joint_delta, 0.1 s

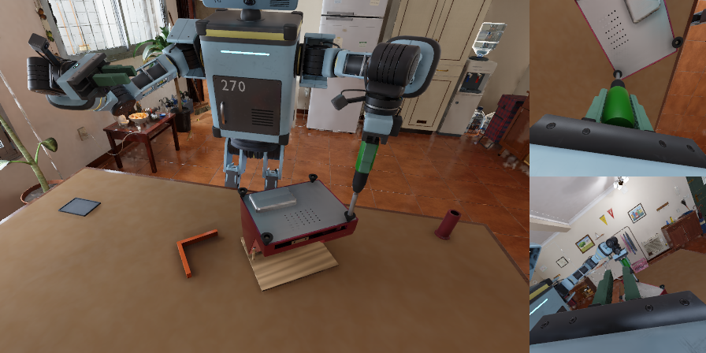R joints 70 33 -32 76 -43 69 -42, 549 -142 521, 2 99 10, 94 2 -34, 18. L joints 105 55 -85 84 -88 100 -71, 507 388 361, 1 0 -100, -99 16 -1, 37. Torso joints 509. Base. Camera 1050 252 649, -82 -15 -55, -20 98 3

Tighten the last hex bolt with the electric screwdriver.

R502499500499500500500500 L496499499498500495495463
